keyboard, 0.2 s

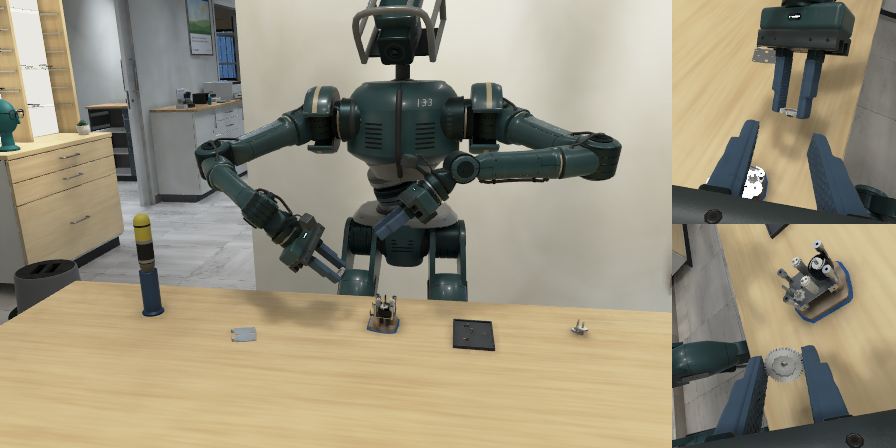R -10 427 1100, 73 68 7, -32 43 -85, 29. L 84 340 1099, -79 60 -9, -6 8 100, 40. Base. Camera 530, -1 28 96, 100 3 0

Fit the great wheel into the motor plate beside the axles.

R> d4 r9 s1 i8 e6 l5 x5 L> a10 f5 i3 q2 j2
